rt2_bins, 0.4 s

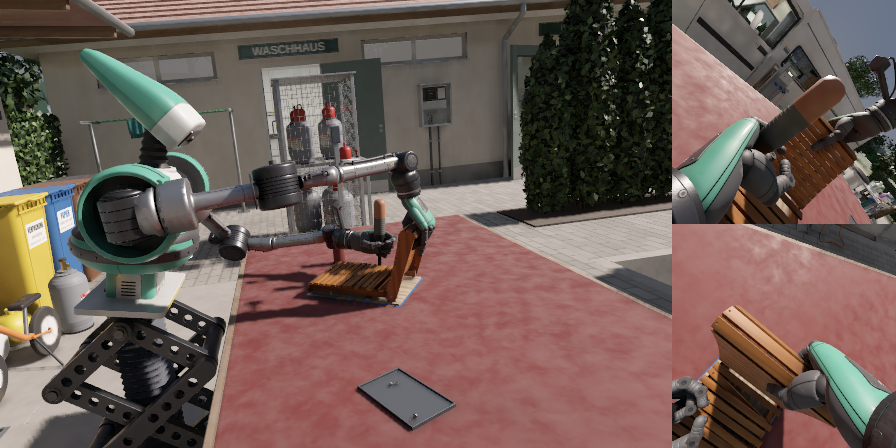R 679 -18 143, -38 31 -87, 79 -38 -48, 0, tips 28 37 124, 20 47 123, 5 46 124, -12 44 120, -27 84 110. L 636 82 116, 12 -99 -7, -99 -12 0, 1, tips 18 -35 106, 19 -59 108, 7 -43 75, -10 -40 66, -22 -39 60. Base. Camera 359 -1144 481, 12 97 -22, 99 -14 -9

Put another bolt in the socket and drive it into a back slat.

0 128 128 128 128 128 128 255 128 128 128 128 128 128 128 129 128 128 128 128 128 128 128 128 128 129 128 128 128 252 128 128 128 128 128 128 128 128 128 128 128 128 128 128 128 128 128 128
